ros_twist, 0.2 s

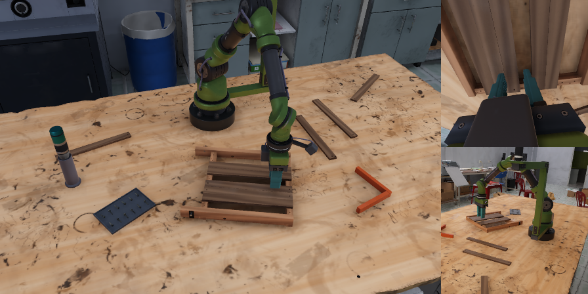R 430 61 62, 1 0 -100, -94 35 -1, 33. Camera 1163 -335 857, -74 23 -64, 30 95 0

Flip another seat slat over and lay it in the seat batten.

twist: {linear: {x: -0.043, y: 0.127, z: 0.043}, angular: {x: -0.02, y: 0.00, z: 0.96}}
gripper: {position: 0.048}
